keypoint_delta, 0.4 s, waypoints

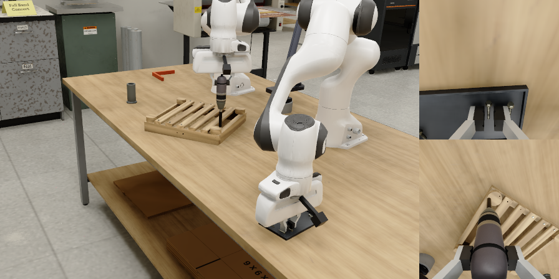R 53 428 1553, 0 100 -1, -99 0 -13, 35. L 215 642 992, 0 100 0, -81 0 -59, 10. Camera 658, 1 38 92, 100 -3 0

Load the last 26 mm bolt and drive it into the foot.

R501505501465500495533500504 L500500500492500494508500506
